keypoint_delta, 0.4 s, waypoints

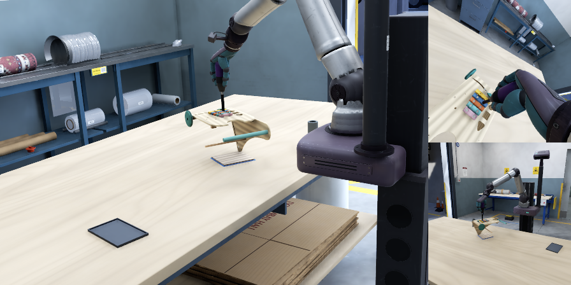R 2 342 1903, -1 100 -1, -58 0 82, 26, tips 15 25 124, 20 66 126, 4 66 125, -13 59 122, -28 61 109. Base. Camera 622, -2 28 96, 100 6 0

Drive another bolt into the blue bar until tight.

R500504499492500512509500488t504535486i499478491m501489496r500500500l500500500 B500500500
